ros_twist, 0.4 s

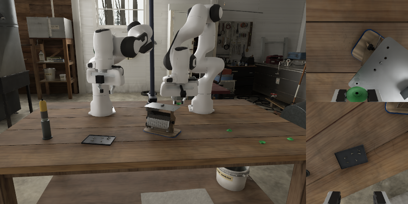R 469 -271 251, 0 1 -100, 50 86 0, 46. L 410 104 173, -1 0 -100, 0 -100 0, 29. Camera 1491 -138 473, -96 9 -27, 9 100 1

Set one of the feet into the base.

right_twist: {linear: {x: 0.000, y: 0.000, z: 0.000}, angular: {x: 0.00, y: 0.00, z: 0.00}}
right_gripper: {position: 0.046}
left_twist: {linear: {x: 0.000, y: -0.001, z: -0.022}, angular: {x: 0.00, y: 0.00, z: 0.00}}
left_gripper: {position: 0.019}
